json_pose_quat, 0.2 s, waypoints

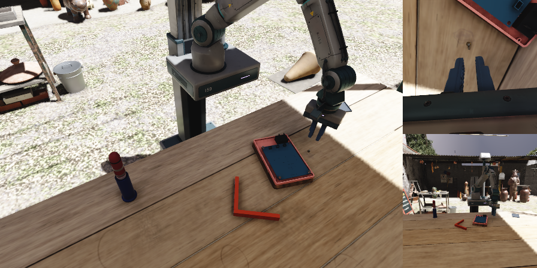R 595 113 79, 0 0 -100, -94 -34 0, 16. Base. Camera 940 -530 688, -63 35 -69, 50 87 -2
{"arm": {"position": [0.595, 0.113, 0.079], "rotation": [0.001, 0.819, -0.574, 0.003], "gripper": 0.016}, "base": [0.000, 0.000, 0.000]}

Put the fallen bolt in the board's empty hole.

{"arm": {"position": [0.596, 0.115, 0.044], "rotation": [0.000, 0.814, -0.580, 0.003]}}
